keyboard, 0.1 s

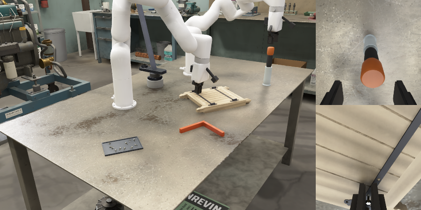R 198 534 1454, -8 99 8, -70 0 -71, 6. L 638 325 1650, 0 100 0, -64 0 -77, 62. Camera 596, -1 39 92, 100 3 0

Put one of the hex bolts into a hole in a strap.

R> f1 x6
